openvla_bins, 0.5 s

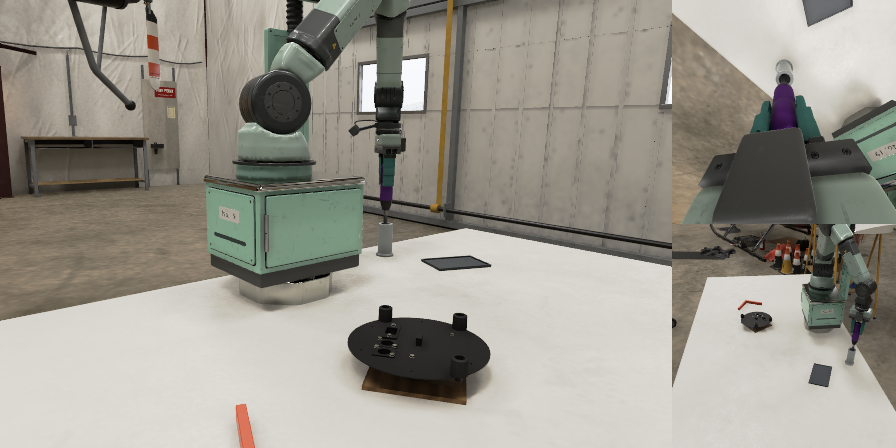R 134 -114 1297, -1 98 18, 13 18 -97, 33. Camera 1091, 2 -98 -19

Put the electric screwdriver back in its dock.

127 155 133 128 128 128 1
